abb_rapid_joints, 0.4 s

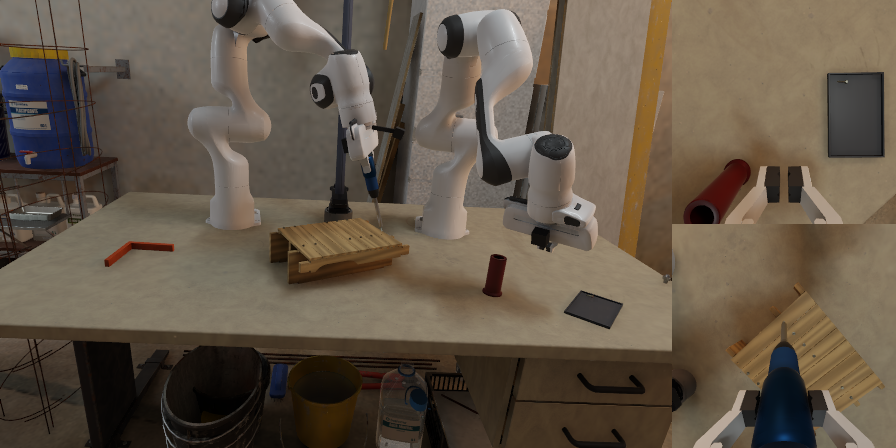R joints 7 -10 46 138 25 37 -40, 361 63 285, 5 27 -96, 97 -25 -2, 36. L joints 25 15 -35 133 -15 52 -42, 504 491 140, -33 29 -90, 68 74 -1, 6. Camera 1473 -35 515, -94 2 -33, 0 100 5
T_ROB_R: MoveAbsJ [7.3,-10.2,46.0,138.3,24.7,36.6,-39.7], vmax, fine, tool0;
T_ROB_R: g_MoveTo 36.3;
T_ROB_L: MoveAbsJ [24.7,15.1,-34.9,132.9,-14.9,52.2,-42.2], vmax, fine, tool0;
T_ROB_L: g_MoveTo 6.1;

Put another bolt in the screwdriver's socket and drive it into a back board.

T_ROB_R: MoveAbsJ [7.2,-10.2,46.0,138.1,24.4,36.9,-39.4], vmax, fine, tool0;
T_ROB_R: g_MoveTo 26.9;
T_ROB_L: MoveAbsJ [15.1,13.0,-34.4,142.0,-21.9,28.5,-72.4], vmax, fine, tool0;
T_ROB_L: g_MoveTo 8.1;
